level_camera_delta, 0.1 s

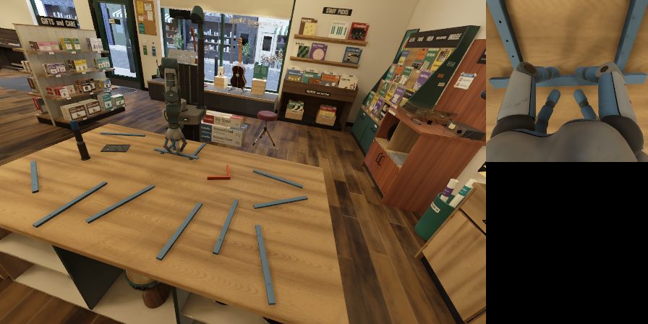R -373 652 1168, 0 100 0, 51 -1 -86, 47, tips 0 -33 157, 33 0 157, 0 33 157, -32 0 157. Base. Camera 695, 5 51 86, 99 -10 0

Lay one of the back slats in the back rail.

R498480500500500500499t500500500i500500500m500500500r500500500
